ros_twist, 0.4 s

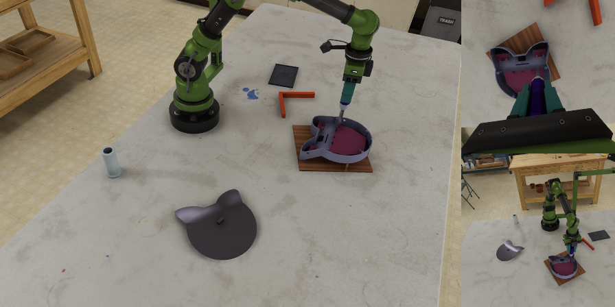R 459 113 177, 2 1 -100, -15 99 0, 28. Camera 542 -841 811, -31 64 -70, 90 44 1

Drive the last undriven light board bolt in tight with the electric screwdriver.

twist: {linear: {x: 0.002, y: 0.001, z: -0.005}, angular: {x: 0.00, y: 0.00, z: 0.00}}
gripper: {position: 0.000}
